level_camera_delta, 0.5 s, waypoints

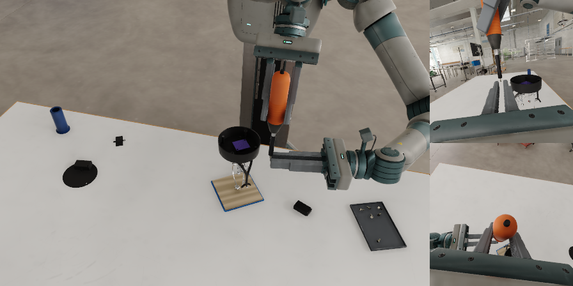R 125 498 613, -15 82 -55, -97 0 26, 36. L 141 641 624, -100 1 8, 8 0 100, 12. Base. Camera 1626, 0 68 73, 100 1 0

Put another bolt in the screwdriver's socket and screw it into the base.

R500499500500500500490 L506512500499500497500
